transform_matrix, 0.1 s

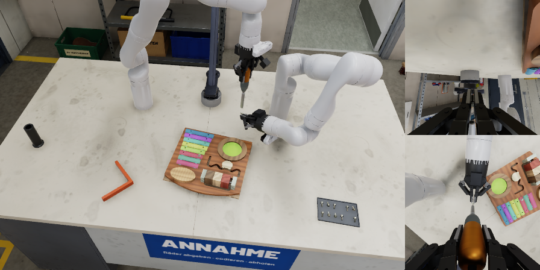R 164 146 302, 0 1 -100, 76 -65 -1, 34. L 186 166 89, -64 -64 -43, 71 -71 0, 4. Camera 1191 87 1103, -65 -7 -75, -11 99 0
right matrix: 0.649 0.761 0.000 0.164 0.761 -0.649 0.012 0.146 0.009 -0.008 -1.000 0.302; gripper: 0.034
left matrix: 0.298 0.707 -0.642 0.186 0.303 -0.707 -0.638 0.166 -0.905 -0.004 -0.425 0.089; gripper: 0.004

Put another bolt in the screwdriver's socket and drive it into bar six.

right matrix: 0.649 0.761 0.000 0.165 0.761 -0.649 0.012 0.146 0.009 -0.008 -1.000 0.302; gripper: 0.000
left matrix: 0.299 0.707 -0.642 0.186 0.303 -0.708 -0.638 0.166 -0.905 -0.004 -0.426 0.089; gripper: 0.000
